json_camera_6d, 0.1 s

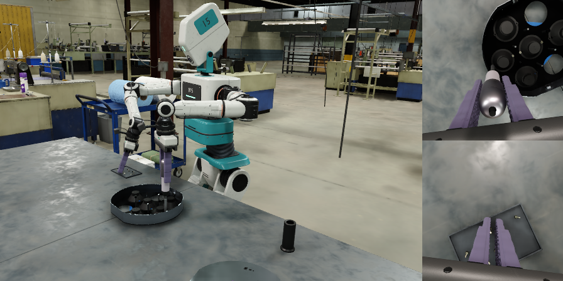R -467 152 1758, -36 92 17, -24 -27 93, 9. L -168 136 1258, -3 97 26, -42 -25 87, 36. Base. Camera 1409, 3 -96 -27
{"right": {"position": [-0.467, 0.152, 1.758], "rotation": [-0.903, -0.296, -0.313, -0.236, -0.268, 0.934], "gripper": 0.009}, "left": {"position": [-0.168, 0.136, 1.258], "rotation": [-0.908, 0.080, -0.412, -0.418, -0.248, 0.874], "gripper": 0.036}, "base": [0.000, 0.000, 0.000]}

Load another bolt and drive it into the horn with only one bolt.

{"right": {"position": [-0.467, 0.155, 1.758], "rotation": [-0.903, -0.297, -0.312, -0.236, -0.267, 0.935], "gripper": 0.010}, "left": {"position": [-0.169, 0.138, 1.259], "rotation": [-0.907, 0.077, -0.413, -0.418, -0.258, 0.871], "gripper": 0.000}, "base": [0.000, 0.000, 0.000]}
